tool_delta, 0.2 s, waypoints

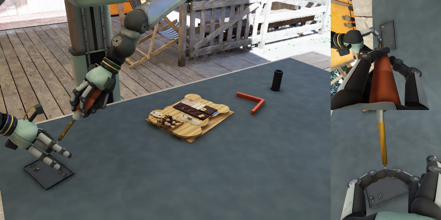R -338 550 742, 60 70 38, 53 0 -85, 0, tips 0 -7 128, 23 92 137, 0 5 130, -23 92 137. L -253 455 796, -54 77 -34, 66 64 40, 27, tips 0 15 144, 23 0 146, 0 -30 147, -23 -1 146. Base. Camera 644, 0 50 87, 100 0 0

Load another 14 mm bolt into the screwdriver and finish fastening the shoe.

R500500500500500500505t500493501i500508493m500507501r500508494 L499532447500500500485t500483492i500500500m500527491r500500500 B500500500
